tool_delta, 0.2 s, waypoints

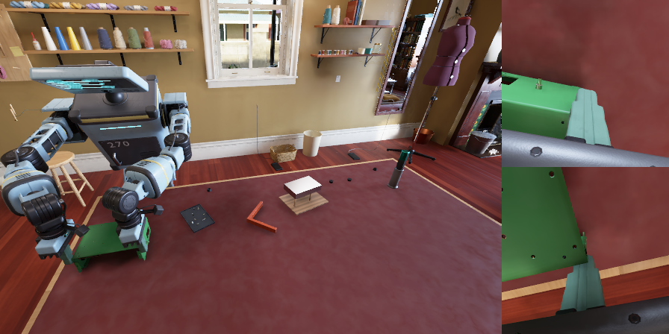R -579 620 468, -6 100 -2, 21 -1 -98, 0. L -362 621 515, 6 100 2, 23 0 -97, 0. Base. Camera 688, 0 51 86, 100 0 0

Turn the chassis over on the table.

R502499503500501499501 L498499502500499501501 B500500500
